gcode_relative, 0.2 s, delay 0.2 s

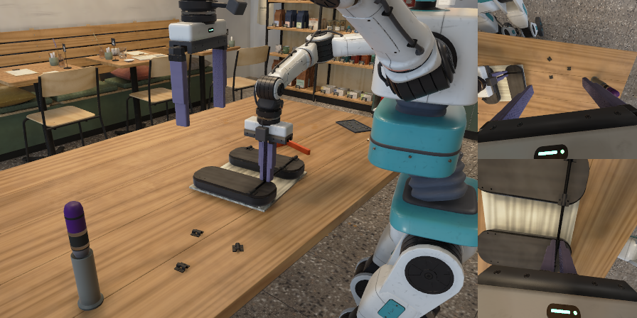R 407 45 62, 0 0 -100, -99 11 0, 10. L 423 359 341, 0 0 -100, 0 100 0, 128. Base. Camera 25 1003 565, 41 -82 -40, -90 -44 0

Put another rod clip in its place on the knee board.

T1 G91 G1 X0.4 Y0.2 Z0.0 A0.0 B0.0 C0.0 S0.3
